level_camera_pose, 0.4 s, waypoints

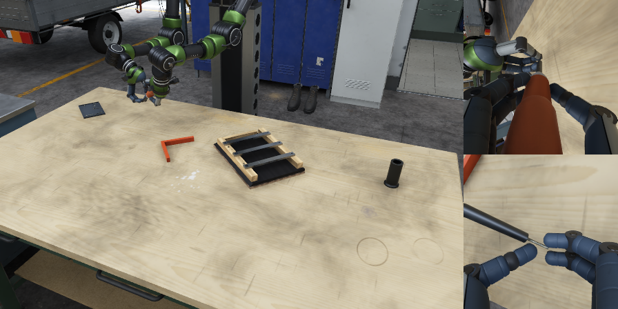R -387 677 1517, 24 90 -35, -91 34 24, 7, tips 0 -13 130, 12 12 131, -12 12 130. L -331 604 1426, -48 57 67, 32 82 -47, 19, tips 0 16 144, 12 -21 146, -12 -19 146. Base. Camera 764, 0 53 85, 100 0 0
R403669629524590465409534524007t500500500i500500500m500500500 L417651606452557567532582453019t500500500i500500500m500500500 B500500500

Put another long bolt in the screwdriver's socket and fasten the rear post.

R401659633524591465409534524007 L417651606452557567532582453005t500479491i500519493m500517494
